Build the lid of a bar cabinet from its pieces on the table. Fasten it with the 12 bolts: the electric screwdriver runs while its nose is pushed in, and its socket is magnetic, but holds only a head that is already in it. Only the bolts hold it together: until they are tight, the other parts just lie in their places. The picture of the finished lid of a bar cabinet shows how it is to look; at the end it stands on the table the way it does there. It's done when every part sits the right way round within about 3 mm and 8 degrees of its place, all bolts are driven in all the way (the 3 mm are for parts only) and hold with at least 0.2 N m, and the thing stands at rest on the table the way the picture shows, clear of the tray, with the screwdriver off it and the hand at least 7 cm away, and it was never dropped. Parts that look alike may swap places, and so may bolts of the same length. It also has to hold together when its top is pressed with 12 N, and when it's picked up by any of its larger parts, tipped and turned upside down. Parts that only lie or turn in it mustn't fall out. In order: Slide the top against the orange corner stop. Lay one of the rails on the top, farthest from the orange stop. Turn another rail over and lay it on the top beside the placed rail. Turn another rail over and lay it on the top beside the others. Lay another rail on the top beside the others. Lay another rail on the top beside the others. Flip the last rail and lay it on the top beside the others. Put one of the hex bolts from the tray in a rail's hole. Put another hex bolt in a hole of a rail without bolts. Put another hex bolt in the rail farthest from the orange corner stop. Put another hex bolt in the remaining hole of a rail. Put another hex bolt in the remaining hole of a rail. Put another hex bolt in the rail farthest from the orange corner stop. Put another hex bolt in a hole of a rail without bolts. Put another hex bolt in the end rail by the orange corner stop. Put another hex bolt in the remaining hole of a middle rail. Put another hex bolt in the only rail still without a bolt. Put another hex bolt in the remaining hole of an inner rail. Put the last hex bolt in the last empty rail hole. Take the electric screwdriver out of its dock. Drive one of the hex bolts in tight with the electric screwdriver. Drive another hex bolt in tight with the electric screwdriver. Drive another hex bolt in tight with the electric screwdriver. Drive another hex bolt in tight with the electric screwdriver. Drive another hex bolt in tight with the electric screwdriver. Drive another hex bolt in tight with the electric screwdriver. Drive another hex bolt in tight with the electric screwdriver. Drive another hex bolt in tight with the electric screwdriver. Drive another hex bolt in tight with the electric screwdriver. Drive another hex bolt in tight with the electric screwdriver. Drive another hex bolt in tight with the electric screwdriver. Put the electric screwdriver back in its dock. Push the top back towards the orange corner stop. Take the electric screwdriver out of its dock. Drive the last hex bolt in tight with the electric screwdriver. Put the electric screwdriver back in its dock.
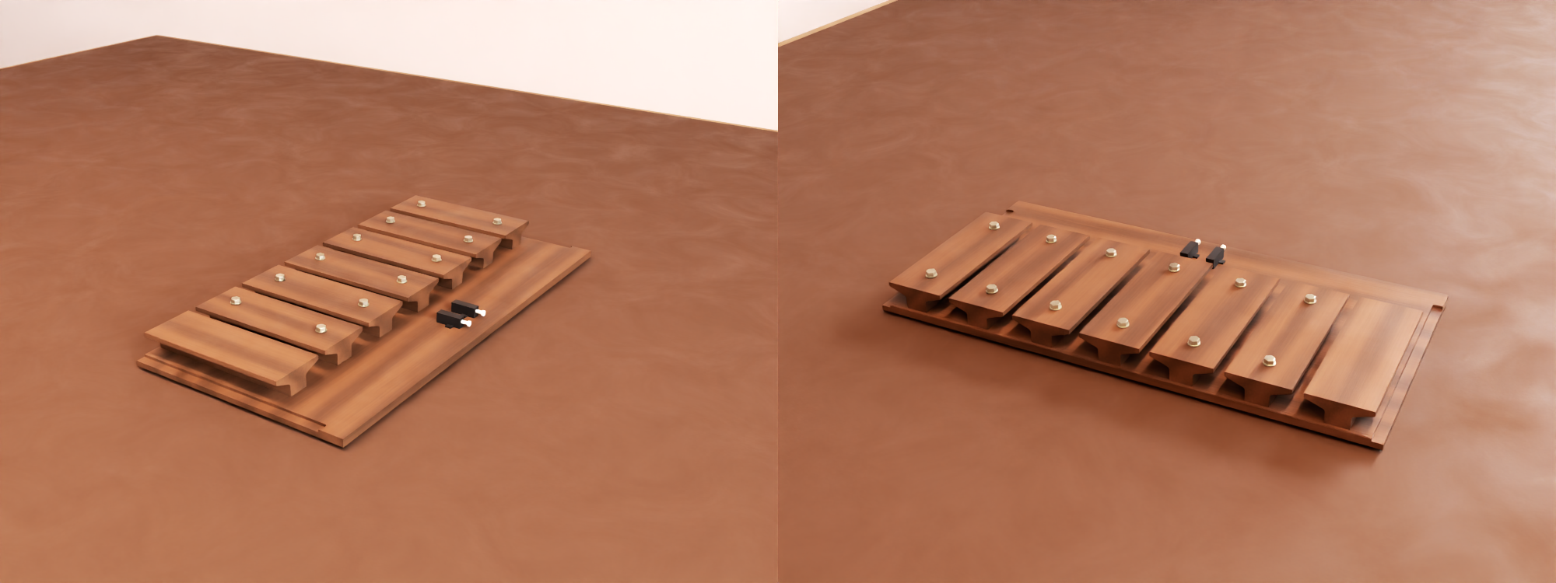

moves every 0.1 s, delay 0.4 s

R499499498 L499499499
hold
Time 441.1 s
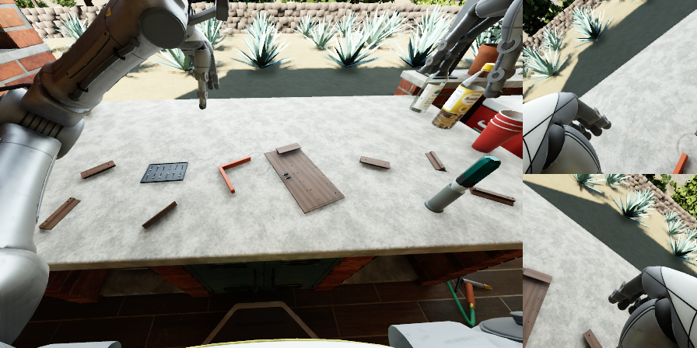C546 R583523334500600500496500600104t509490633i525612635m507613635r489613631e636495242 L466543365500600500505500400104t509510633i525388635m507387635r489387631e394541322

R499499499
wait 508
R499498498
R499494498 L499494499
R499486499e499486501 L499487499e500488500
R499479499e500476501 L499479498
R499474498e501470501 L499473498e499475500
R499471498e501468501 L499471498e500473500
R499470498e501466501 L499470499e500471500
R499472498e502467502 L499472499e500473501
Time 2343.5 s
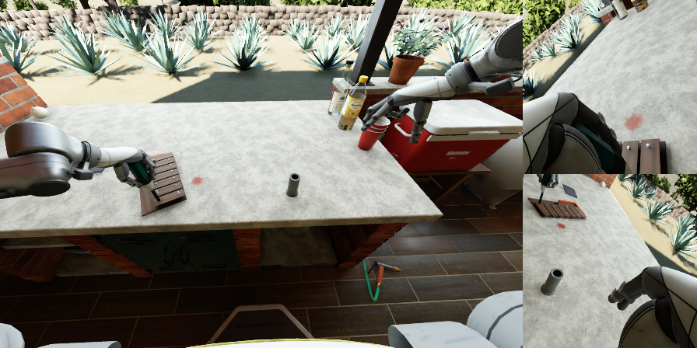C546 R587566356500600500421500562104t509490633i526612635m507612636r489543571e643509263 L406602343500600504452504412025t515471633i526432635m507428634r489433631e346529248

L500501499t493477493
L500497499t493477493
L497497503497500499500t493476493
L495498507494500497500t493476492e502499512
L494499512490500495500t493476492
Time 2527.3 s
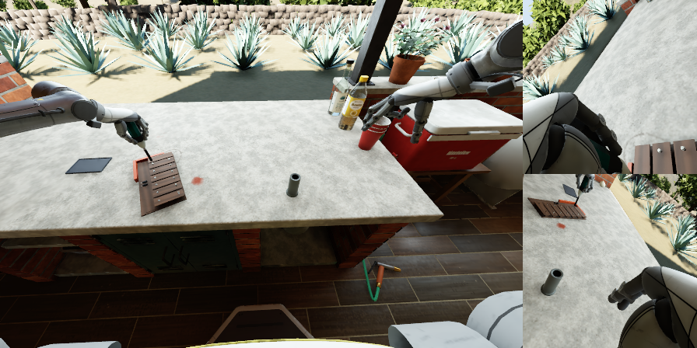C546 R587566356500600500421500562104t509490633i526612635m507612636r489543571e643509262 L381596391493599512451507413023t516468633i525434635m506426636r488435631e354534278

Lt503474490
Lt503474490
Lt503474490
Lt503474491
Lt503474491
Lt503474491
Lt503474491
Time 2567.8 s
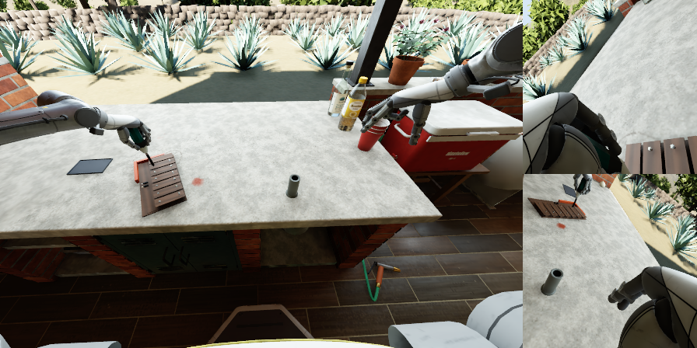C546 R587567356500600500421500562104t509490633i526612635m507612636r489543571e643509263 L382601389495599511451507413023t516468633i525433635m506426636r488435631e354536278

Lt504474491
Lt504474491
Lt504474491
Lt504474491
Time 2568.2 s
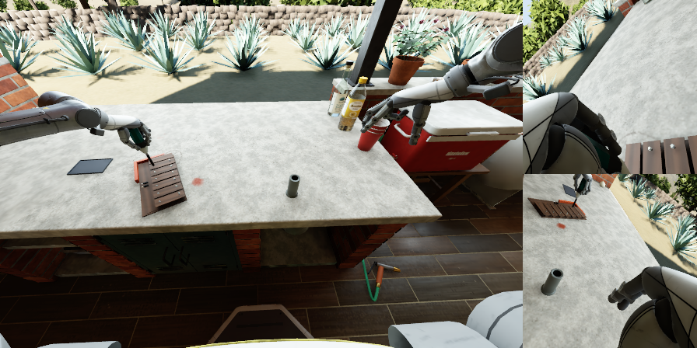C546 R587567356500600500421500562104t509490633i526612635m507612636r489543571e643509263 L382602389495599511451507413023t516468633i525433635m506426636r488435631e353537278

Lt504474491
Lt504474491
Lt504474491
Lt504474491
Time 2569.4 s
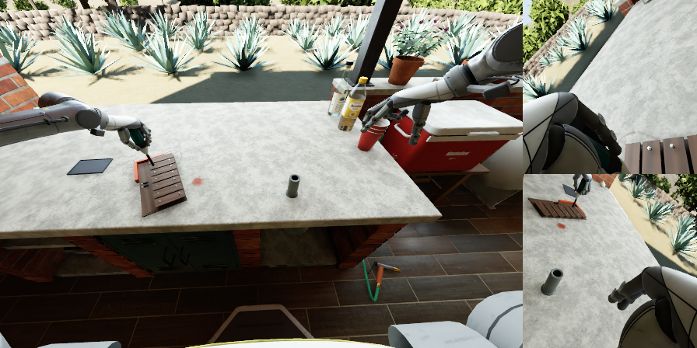C546 R587567356500600500421500562104t509490633i526612635m507612636r489543571e643509263 L382602389495599511451507413023t516468633i525433635m506426636r488435631e353537278

Lt504474491
L499504498t504474491
L499505498t504474491
Lt504474491
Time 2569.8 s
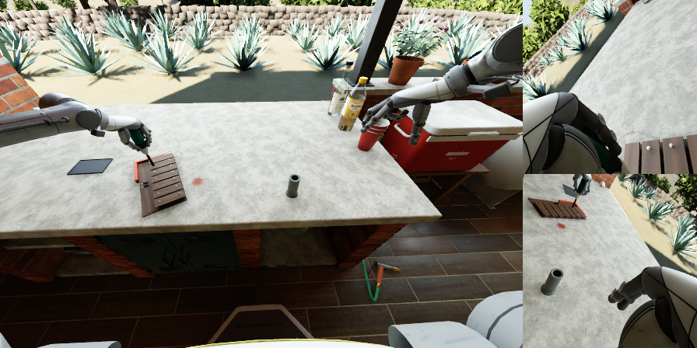C546 R587567356500600500421500562104t509490633i526612635m507612636r489543571e643509263 L382602389495599511451507413023t516468633i525434635m506426636r488435631e353537278

L500504499t504474491
Lt504474491
L499504499t504474491
Lt504474491
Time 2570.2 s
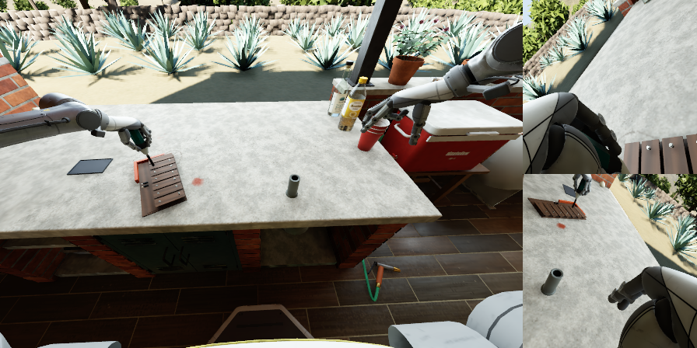C546 R587567356500600500421500562104t509490633i526612635m507612636r489543571e643509263 L382603389495599511451507413023t516468633i525434635m506426636r488435631e353537278

Lt504474491
Lt504474491
L499505499t504474491
Lt504474491
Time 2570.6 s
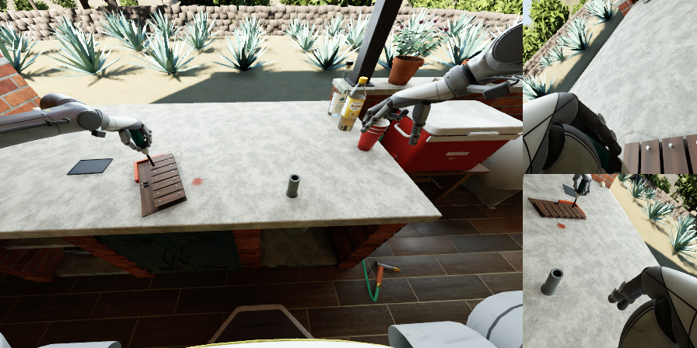C546 R587567356500600500421500562104t509490633i526612635m507612636r489543571e643509263 L382603389495599511451507413023t516468633i525434635m506426636r488435631e353537278

Lt504474491
L500505498t504474491
Lt504474491
L499505498t504474491
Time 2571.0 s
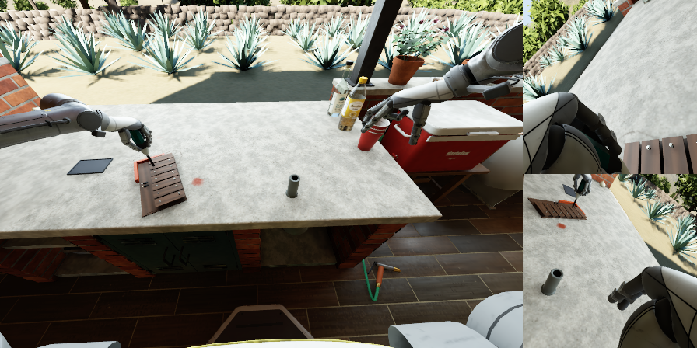C546 R587567356500600500421500561104t509490633i526612635m507612636r489543571e643509263 L382603389495599511451507413023t516468633i525434635m506426636r488435631e353537279

Lt504474491
L499505499t504475491
Lt504475491
Lt504475491
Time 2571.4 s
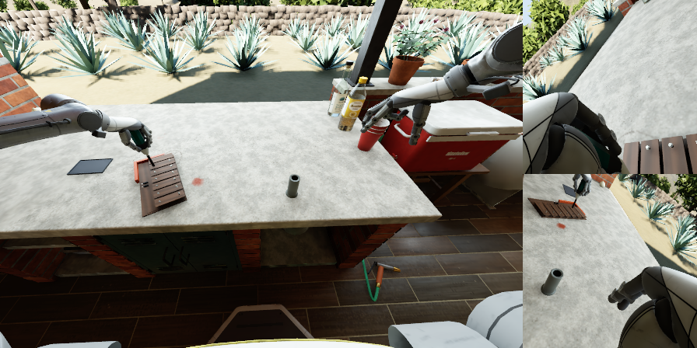C546 R587567356500600500421500562104t509490633i526612635m507612636r489543571e643509263 L382603389495599511451507413023t516468633i525434635m506426636r488435631e353537279

Lt504475491
Lt504475491
Lt504475491
Lt504475491
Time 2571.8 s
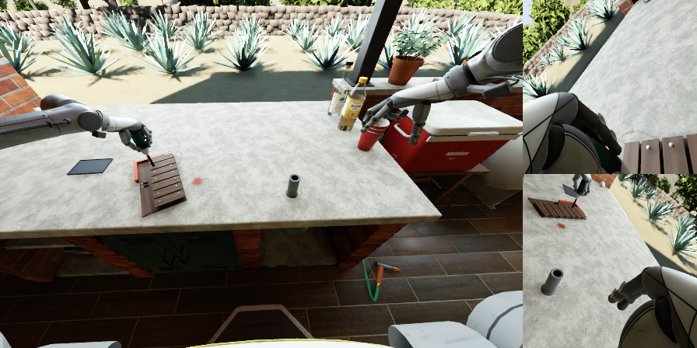C546 R587567356500600500421500562104t509490633i526612635m507612636r489543571e643509263 L382603389495599511451507413022t516468633i525433635m506425636r488435631e353537279

Lt504475491
Lt504475491
Lt504475491
Lt504475491
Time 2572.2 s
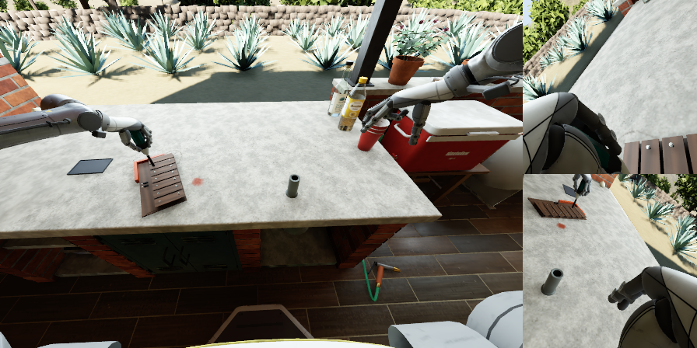C546 R587567356500600500421500562104t509490633i526612635m507612636r489543571e643509263 L382603389495599511451507413022t516468633i525433635m506425636r488435631e353537279

Lt504475491
Lt504475491
Lt504475491
Lt504475491
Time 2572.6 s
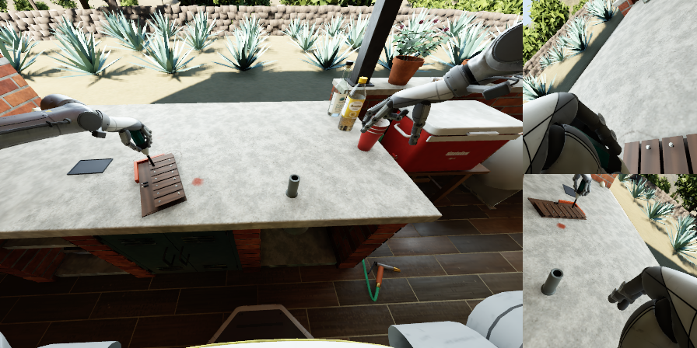C546 R587567356500600500421500562104t509490633i526612635m507612636r489543571e643509263 L382603389495599511451507413022t516468633i525433635m506425636r488435631e353537279

L499504498t504475491
L499501498t504475491
L500499499499500500500t504475491
L503499502497500503500t504475491
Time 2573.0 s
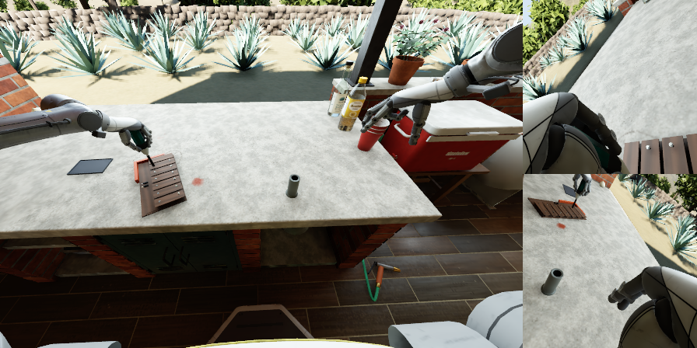C546 R587567356500600500421500562104t509490633i526612635m507612636r489543571e643509263 L382603389495599511451507413022t516468633i525433635m506425636r488435631e353537279

L508500505494500506500t504475491
L513501509492500510500t504475491
L517503511490500514500t504475491
L518504512489500515500t503475491
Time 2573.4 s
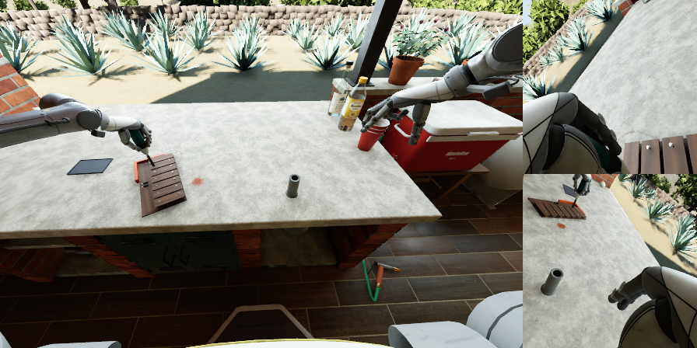C546 R587567356500600500421500562104t509490633i526612635m507612636r489543571e643509263 L382603389495599511450507413022t516468633i525433635m506425636r488435631e353537278

L517505511489500514500t503475491
L514505509491500512500t503475491
L509504506494500509500t503475491
L503500502t503475491
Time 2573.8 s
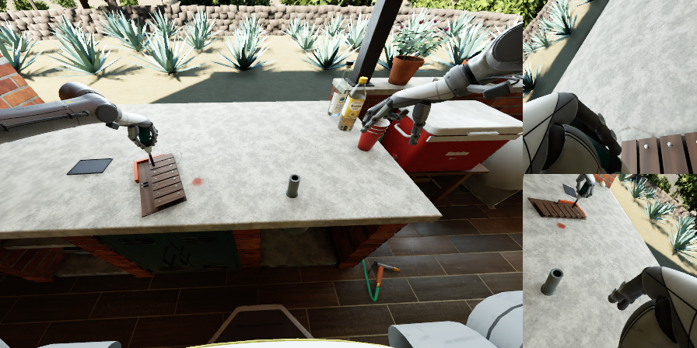C546 R587567356500600500421500562104t509490633i526612635m507612636r489543571e643509263 L386603392481598499451490414022t516468633i525433635m506425636r488435631e359537288

L499494499501500500500t503475491m500516494
L499485498505500495500t503475491e495494493
L500479498507500491500t503475491
L503480501508500489500t503475491
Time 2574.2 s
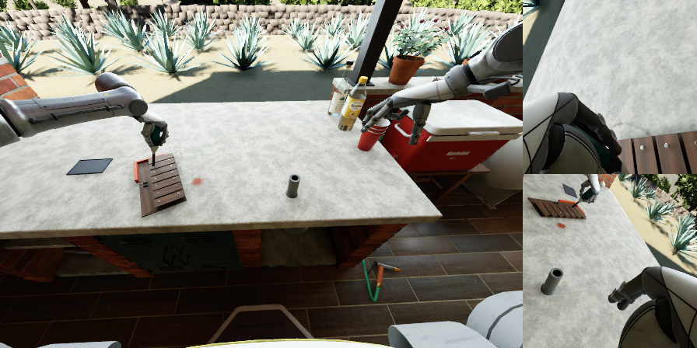C546 R587567356500600500421500562104t509490633i526612635m507612636r489543571e643509262 L391605396464592486454469416022t516468633i525433635m506425636r488435631e368537300

L507484505509500489500t503475491
L509491506509500489500t503475491
L507496504509500489500t503475491
L503499500509500489500t503475491
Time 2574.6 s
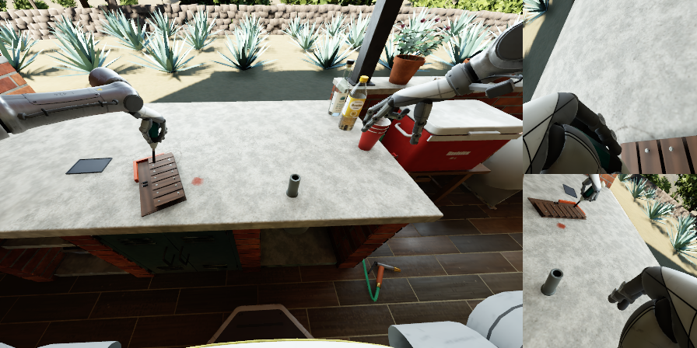C546 R587566356500600500421500561104t509490633i526612635m507612636r489543571e643509262 L392600396470595490453476415023t516468633i525433635m507425636r488435631e366534297

L498500497508499490500t503475491
L498500497505499494500t504475491
L499499498t504475491
Lt504475491
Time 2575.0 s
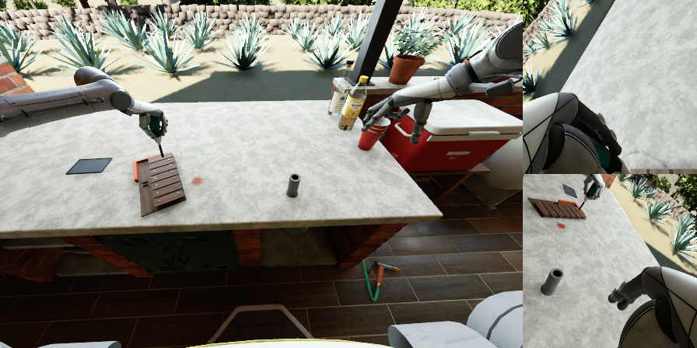C546 R587566356500600500421500561104t509490633i526612635m507612636r489543571e643509262 L396596399486599503450496413023t516468633i525433635m507425636r488435631e363535293

Lt504475491
Lt504475491
Lt504475491
Lt504475491
